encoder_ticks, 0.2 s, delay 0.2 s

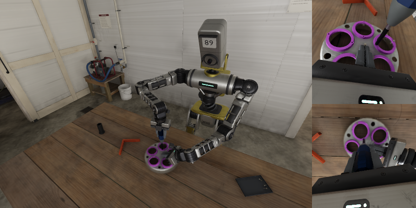R joints 82 40 -85 102 84 -92 47, 442 -154 171, 0 0 -100, -25 97 0, 33. L joints 31 -9 -22 61 60 -73 104, 476 -124 49, -3 -85 -52, -100 3 -1, 2. Torso joints 410. Base. Camera 1021 246 854, -68 -50 -54, -55 83 -7
2984,2502,1084,3209,3006,1006,2588,33,2402,1948,1793,2741,2735,1218,3231,2,410,0,0,2048

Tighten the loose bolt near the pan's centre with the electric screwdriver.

2979,2504,1082,3209,3003,1012,2586,23,2404,1948,1790,2732,2729,1220,3231,0,410,0,0,2048
